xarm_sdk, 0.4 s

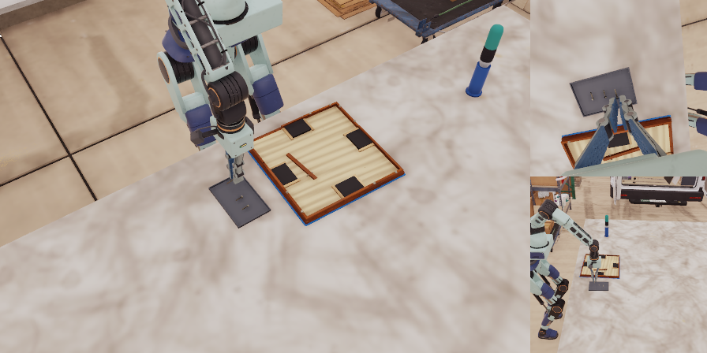R 463 -233 63, -1 1 -100, -100 0 1, 6. Base. Camera 1214 -636 1099, -53 34 -78, 56 83 -1
arm.set_servo_cartesian([462.5, -233.1, 62.9, 179.5, 0.8, -90.2])
arm.set_gripper_position(38)
base.move(0.0, 0.0, 0.0)

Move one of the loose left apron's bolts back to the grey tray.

arm.set_servo_cartesian([462.6, -234.3, 33.7, 179.8, 0.3, -90.3])
arm.set_gripper_position(0)
base.move(0.0, -0.1, 0.0)
